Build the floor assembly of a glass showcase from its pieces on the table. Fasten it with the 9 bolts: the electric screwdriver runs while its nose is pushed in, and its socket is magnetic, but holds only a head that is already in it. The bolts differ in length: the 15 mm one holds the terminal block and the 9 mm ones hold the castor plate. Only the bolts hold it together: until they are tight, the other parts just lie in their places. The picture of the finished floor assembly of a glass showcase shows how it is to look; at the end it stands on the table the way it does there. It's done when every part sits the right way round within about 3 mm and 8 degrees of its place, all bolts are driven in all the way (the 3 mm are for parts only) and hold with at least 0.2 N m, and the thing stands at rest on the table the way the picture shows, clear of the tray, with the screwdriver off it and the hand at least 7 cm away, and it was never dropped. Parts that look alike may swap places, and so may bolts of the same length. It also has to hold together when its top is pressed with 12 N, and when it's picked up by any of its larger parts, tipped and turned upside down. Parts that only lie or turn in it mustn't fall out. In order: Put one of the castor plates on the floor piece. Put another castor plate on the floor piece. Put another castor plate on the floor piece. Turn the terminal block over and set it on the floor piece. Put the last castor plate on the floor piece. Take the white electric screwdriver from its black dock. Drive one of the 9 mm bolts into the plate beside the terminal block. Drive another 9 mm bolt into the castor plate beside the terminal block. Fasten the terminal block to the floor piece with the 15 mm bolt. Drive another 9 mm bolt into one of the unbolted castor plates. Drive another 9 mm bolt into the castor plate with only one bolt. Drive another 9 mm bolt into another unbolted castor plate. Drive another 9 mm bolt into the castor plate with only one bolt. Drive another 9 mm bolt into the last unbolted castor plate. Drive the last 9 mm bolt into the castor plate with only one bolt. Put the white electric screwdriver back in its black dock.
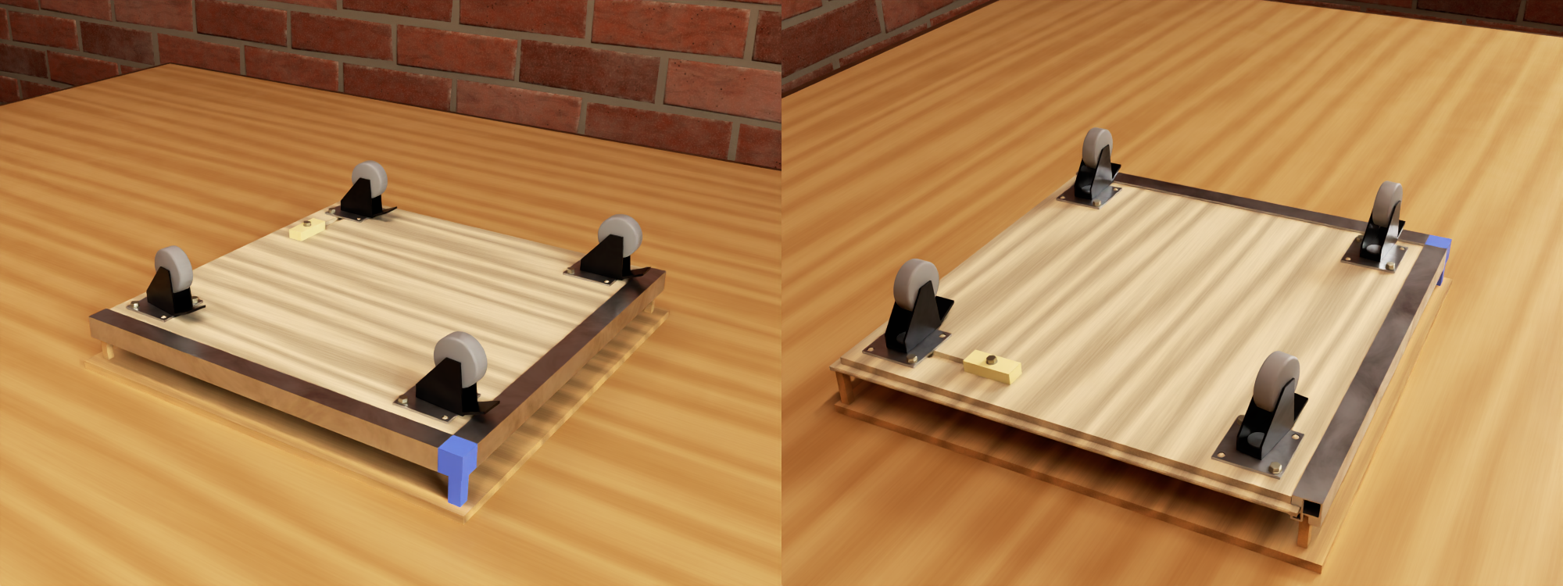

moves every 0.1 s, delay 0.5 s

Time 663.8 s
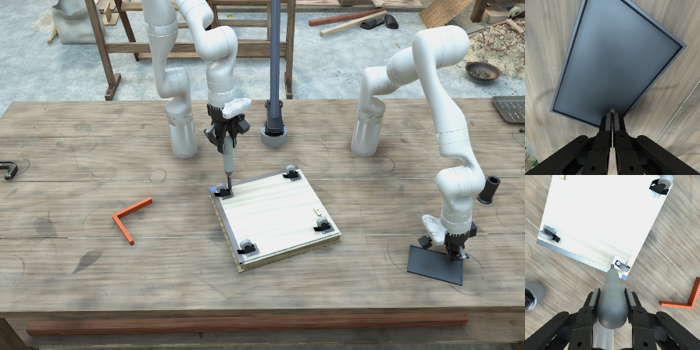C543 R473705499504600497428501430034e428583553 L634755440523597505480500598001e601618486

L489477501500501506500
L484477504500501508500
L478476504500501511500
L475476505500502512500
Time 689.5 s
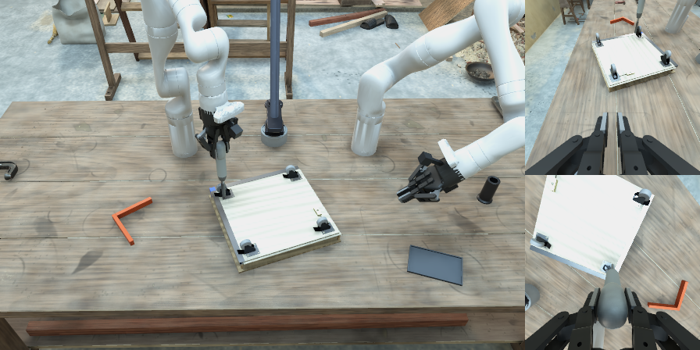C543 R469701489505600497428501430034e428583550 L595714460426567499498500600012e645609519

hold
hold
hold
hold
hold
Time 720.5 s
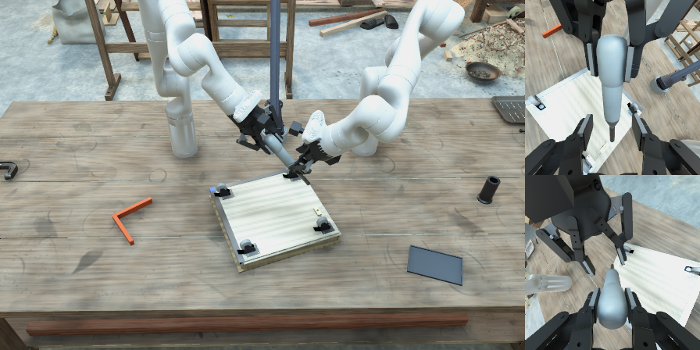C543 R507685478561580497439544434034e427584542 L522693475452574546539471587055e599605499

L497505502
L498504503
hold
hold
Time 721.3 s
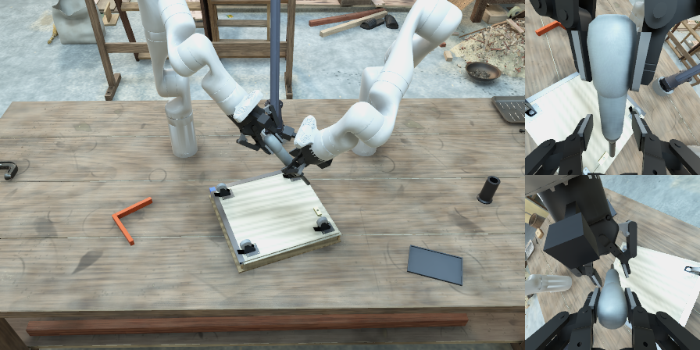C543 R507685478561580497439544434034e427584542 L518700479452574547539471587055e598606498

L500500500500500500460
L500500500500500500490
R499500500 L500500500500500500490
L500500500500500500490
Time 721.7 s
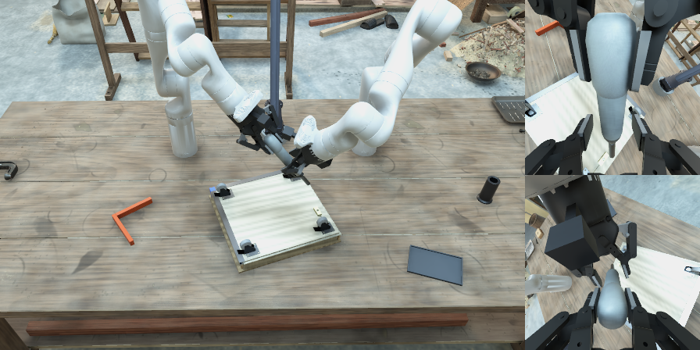C543 R507685478561580497439544434034e427584542 L518700479452574546539471587052e598606498

hold
hold
hold
hold
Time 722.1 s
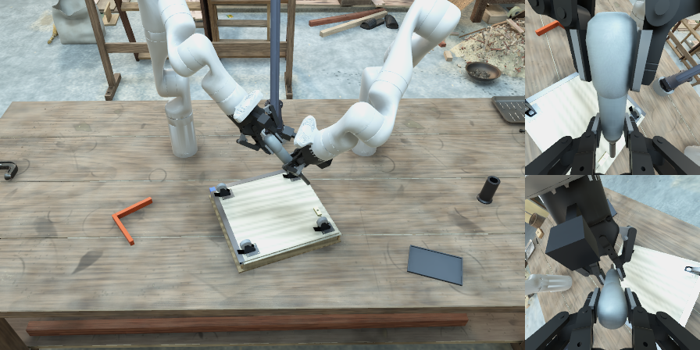C543 R507685478561580498439545434034e427584542 L518700479452574546539471587029e597606498

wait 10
R500500500500500500524
hold
hold
R500500500
R500499500
R496495500
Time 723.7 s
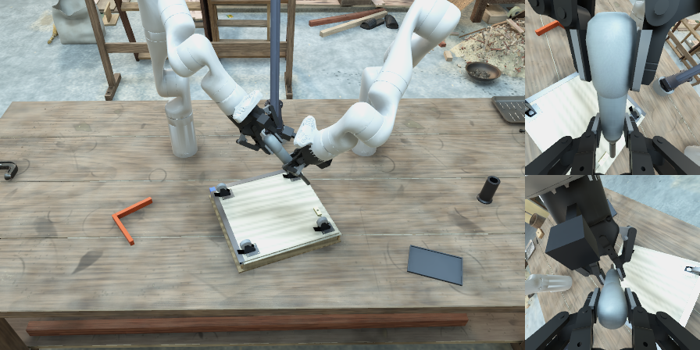C543 R507685478561579498439545434034e427584542 L518700479452574546539471587029e597606498

R491489501
R483479500
R476473500501501501500
R468477499502503503500
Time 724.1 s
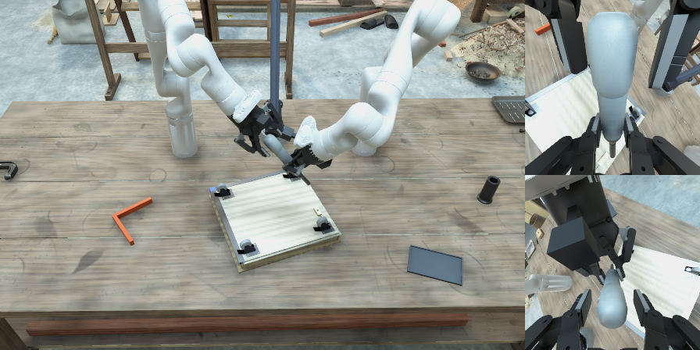C543 R507685477561579498439545434059e427584542 L518700479452574546539471587029e597606498

R463490500504504506500
R458507499505507509500
R455520499507510511500
R453529499507512512500
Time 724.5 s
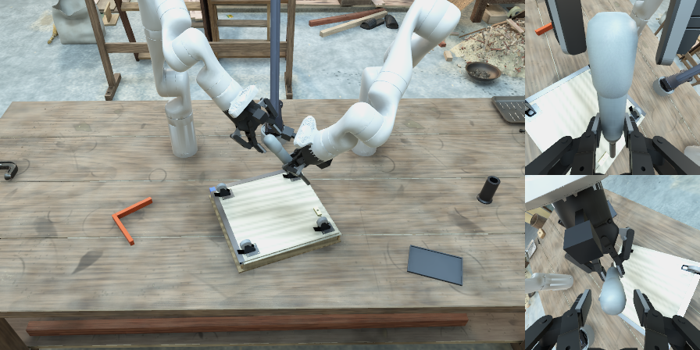C543 R504681478561579498439545434059e426584546 L518700479452574546539471587029e597606498

R452532499507512513500
R452533498507513513500
R452533498506513514500
R452534498505513514500
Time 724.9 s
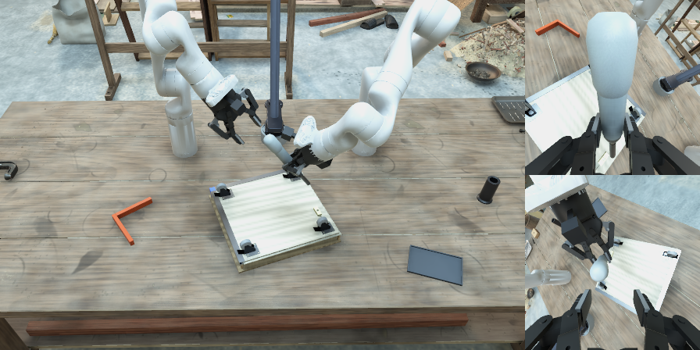C543 R489676478555584497432542440059e425583552 L518700479452574546539471587029e597606498

R453533499504513514500
R452533498503514514500
R452532498503514514500
R453532498502513514500
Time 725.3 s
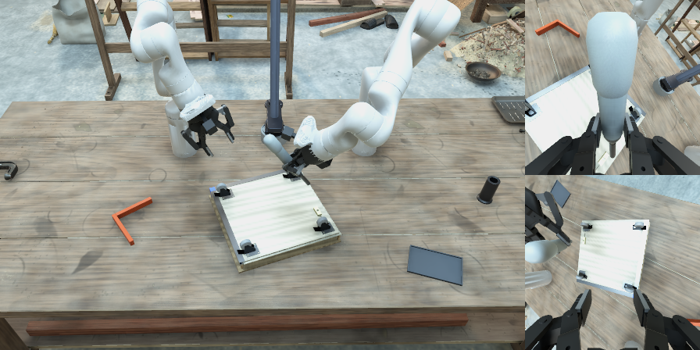C543 R469688477539592498416535458059e425583550 L518700479452574546539471587029e597606498

R458529498501512513500
R468522499500510510500
R479514500500507507500
R490507500500503504500
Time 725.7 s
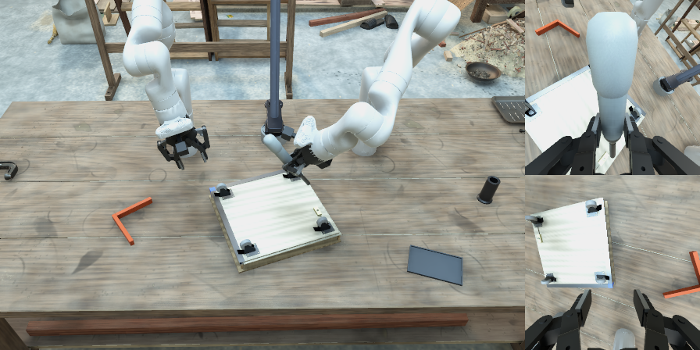C543 R449702477521598498405520477059e425584545 L518700479452574546539471587029e597606498

hold
R499500500
hold
hold
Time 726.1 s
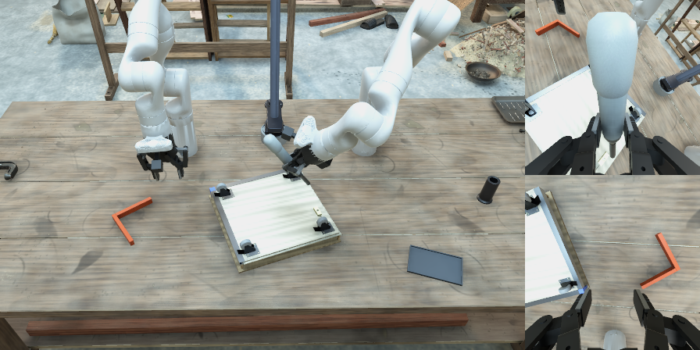C543 R431714476505600499400505495059e425585539 L518700479452574546539471587029e597606498

hold
hold
hold
hold
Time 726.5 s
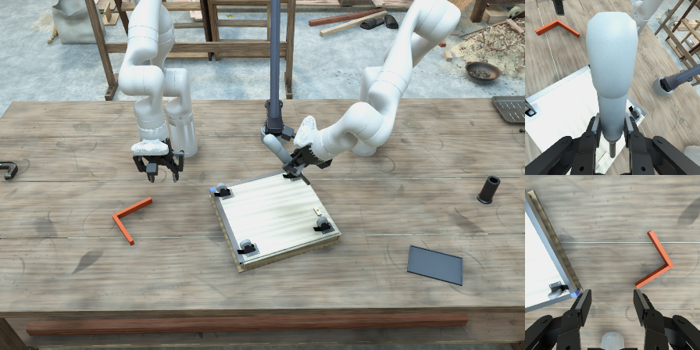C543 R428716476501600499400501498059e425585538 L518700479452574546539471587029e597606498

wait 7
L501499500
L506498500500499501500
L514498499499497501500
L528496498497493501500
L540495499496490502500
L550494499494488502500
L555494499494487502500
L556493500495487503500
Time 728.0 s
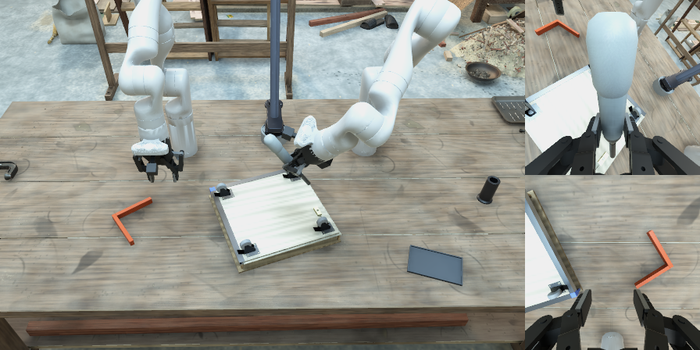C543 R428716476501600499400501498059e425585538 L518700479452574546539471587029e598605499

L557495501495487503500
L556496502495487503500
L556497502495487503500
L556497503496487504500
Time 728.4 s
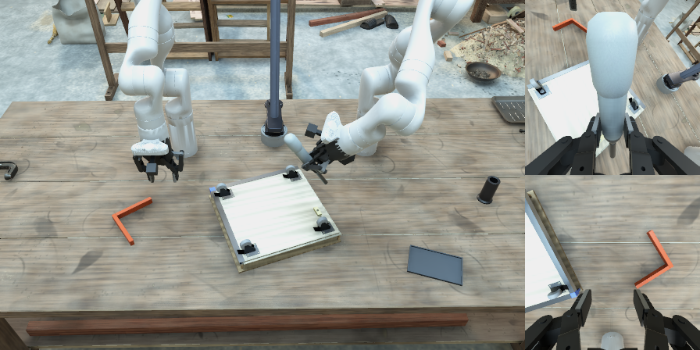C543 R428716476501600499400501498059e425585538 L533699478445576535528477593029e608599510

L556497504496487504500
L556498505495487504500
L556499505495488504500
L557500506496488505500
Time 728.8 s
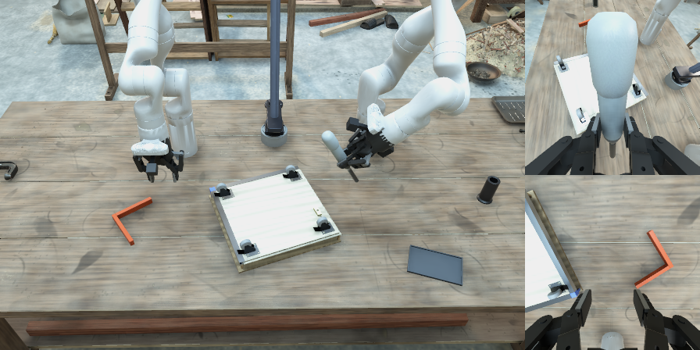C543 R428716476501600499400501498059e425585538 L557697478436575517510486599029e617592528

L556501506496488505500
L556502507496487506500
L556502508496488506500
L557503510496488506500
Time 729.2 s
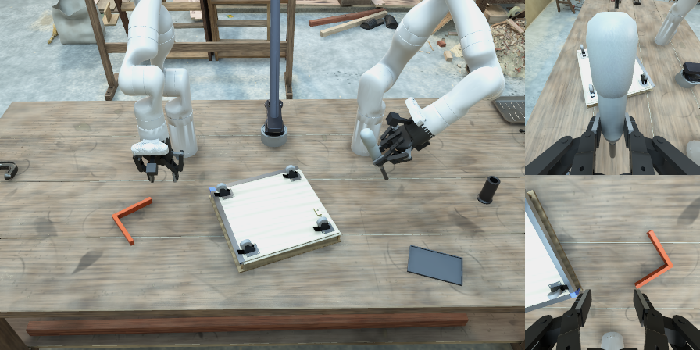C543 R428716476501600499400501498059e425585538 L580696479431572499492493599029e622590540

L556503510496488506500
L556504511495488506500
L555504513495489506500
L554504514496489506500
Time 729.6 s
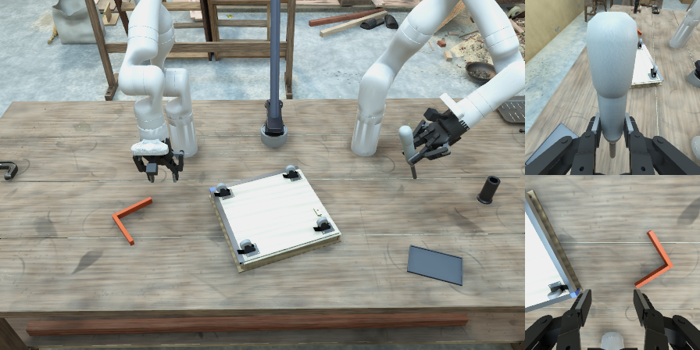C543 R428716476501600499400501498059e425585538 L603696482427566482475498597029e630591547

L554505513496489507500
L554506513495489507500
L554508514495489507500
L554508515495489507500
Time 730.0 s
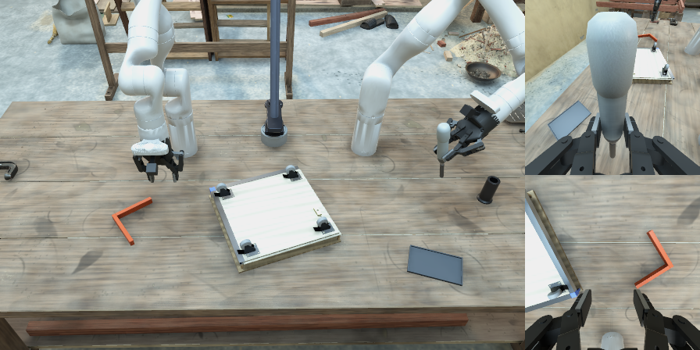C543 R428716476501600499400501498059e425585538 L627698486427558465458502591029e643597552

L553509516495490508500e534533516
L549511515496491507500
L541512513496492506500
L529513509497494504500
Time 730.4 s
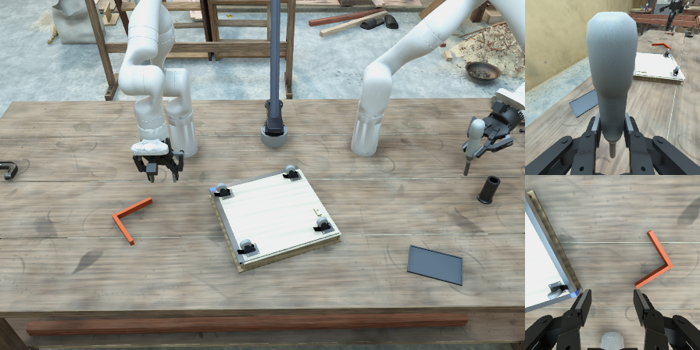C543 R428716476501600499400501498059e425585538 L650700491428549450444502583029e657606559

L517514506498496503500
L506511501
L501507500
hold
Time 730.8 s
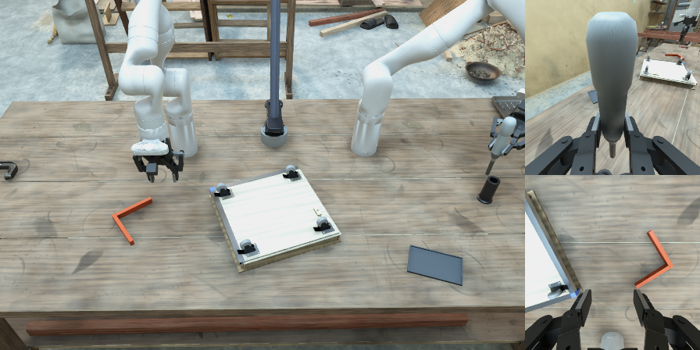C543 R428716476501600499400501498059e425585538 L672704497432538438433501574029e671619565

hold
L500499500
hold
hold
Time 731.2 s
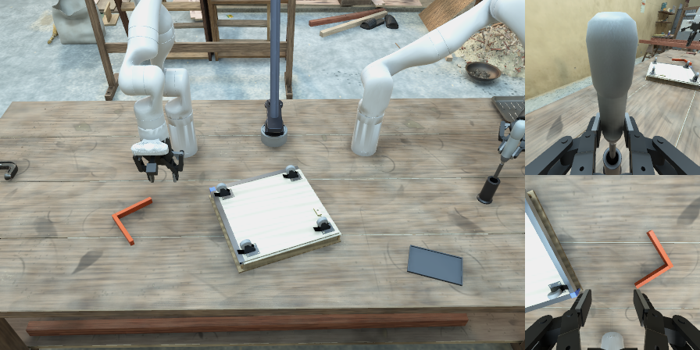C543 R428716476501600499400501498059e425585538 L680709500434533432428500570029e678628569

hold
hold
hold
hold
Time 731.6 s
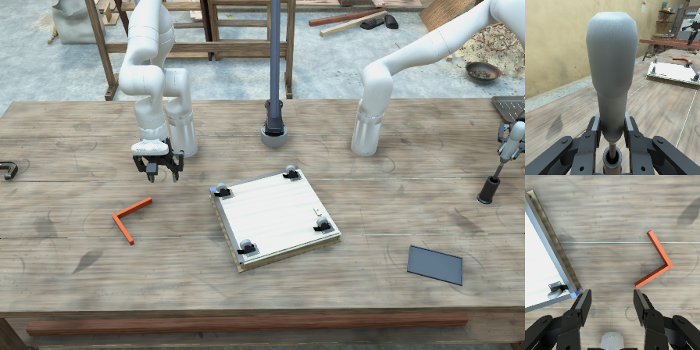C543 R428716476501600499400501498059e425585538 L680710500434533432428500570029e678628569

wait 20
L500501500
L500503500
L500508500
L500513500
L500519500
L500523500
L500526500
L500526500
L500524500
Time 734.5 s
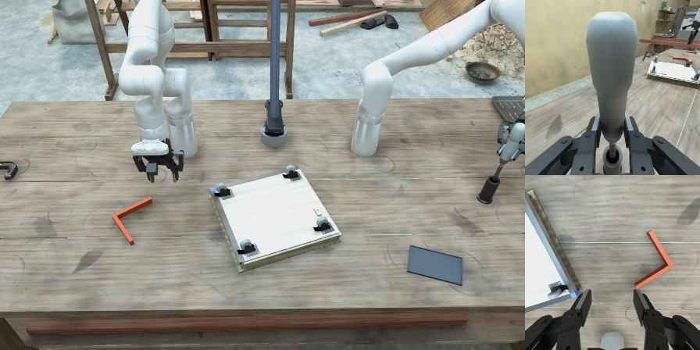C543 R428716476501600499400501498059e425585538 L680712500434533432428500570029e679629569

L501519500
L500514500
L500510501
L500507500
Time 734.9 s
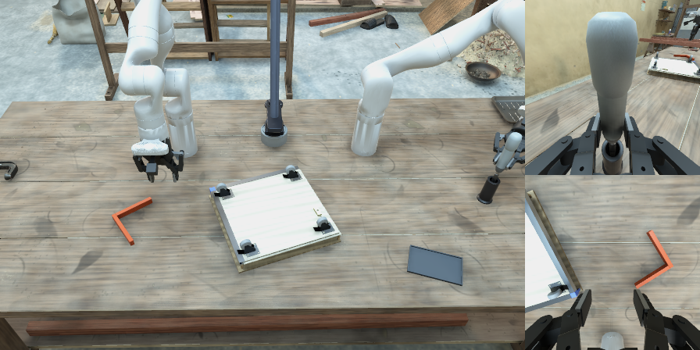C543 R428716476501600499400501498059e425585538 L680721500434533433428500570029e683635569

L500504500
hold
hold
hold
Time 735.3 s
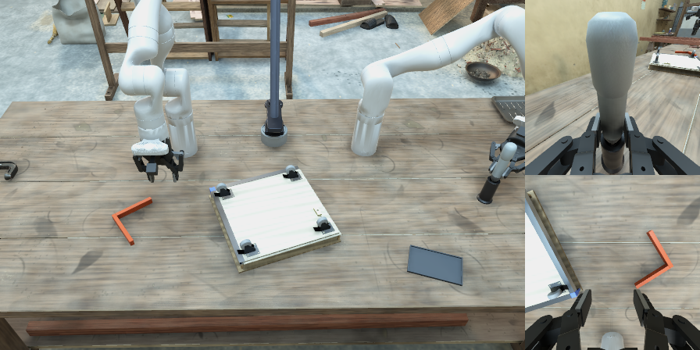C543 R428716476501600499400501498059e425585538 L680730500434533432428500570029e686641569

hold
hold
hold
hold
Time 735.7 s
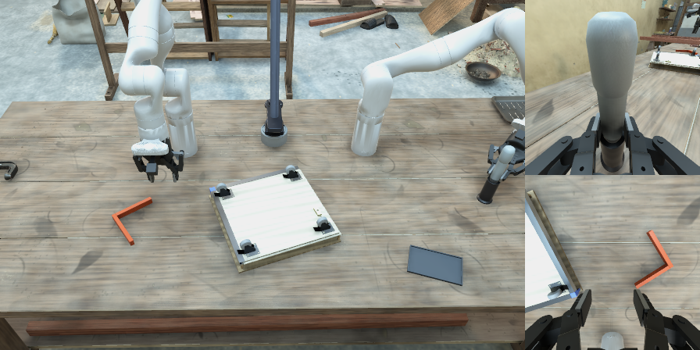C543 R428716476501600499400501498059e425585538 L680732500434533432428500570029e687643569

hold
hold
L500500500500500500531
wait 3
L501500501
L503498504
L507496508
L512494513
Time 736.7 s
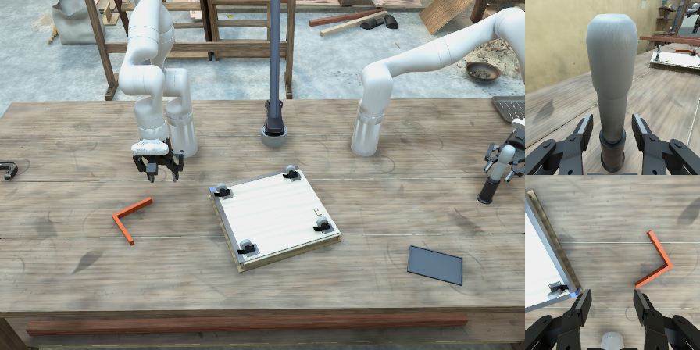C543 R428716476501600499400501498059e425585538 L680732500434533432428500570061e687642569

L516493516
L517492518
L515492516
L511494512
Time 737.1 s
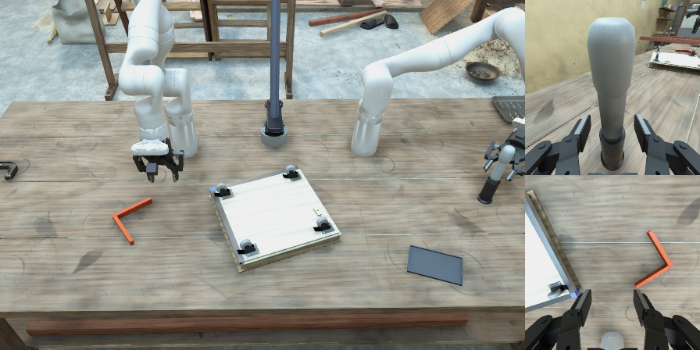C543 R428716476501600499400501498059e425585538 L681731501434533433428500570060e687642569

L506497506
L502499502
hold
hold
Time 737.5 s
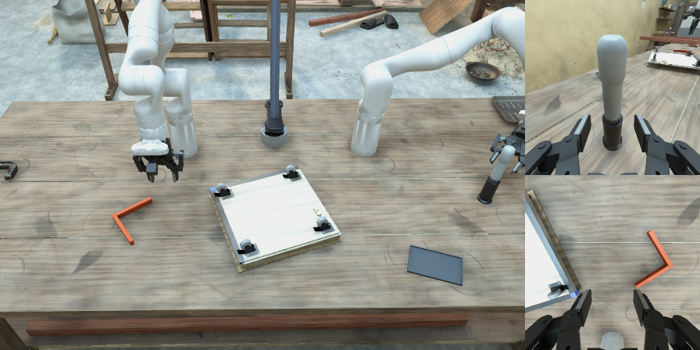C543 R428716476501600499400501498059e425585538 L687728508434534432428500570060e687643572

L500500500
hold
hold
hold
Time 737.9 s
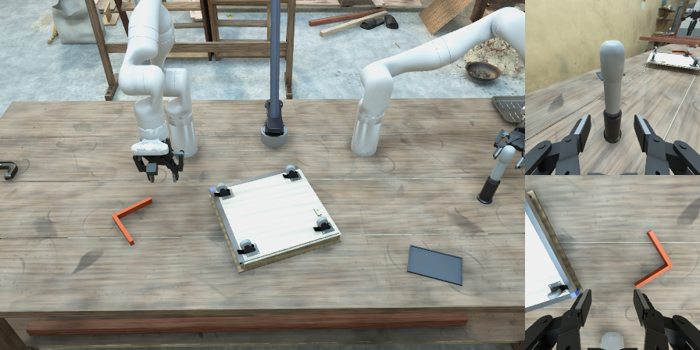C543 R428716476501600499400501498059e425585538 L690727510434534432428500570060e687644574

hold
hold
hold
hold
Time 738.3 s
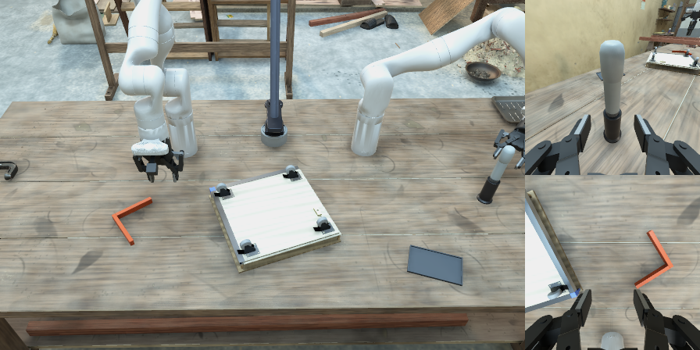C543 R428716476501600499400501498059e425585538 L690727510434533432428500570060e687644574

hold
hold
hold
hold
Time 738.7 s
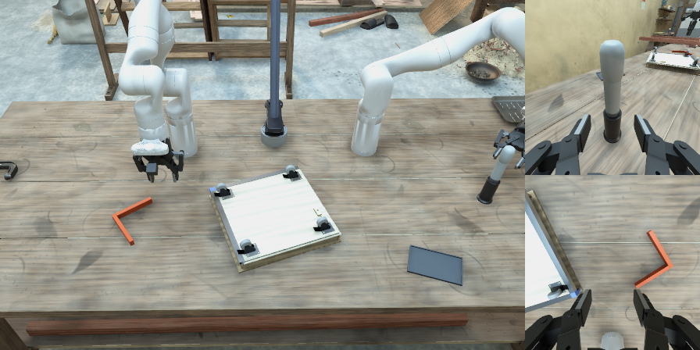C543 R428716476501600499400501498059e425585538 L690727510434533432428500570060e687644574

done
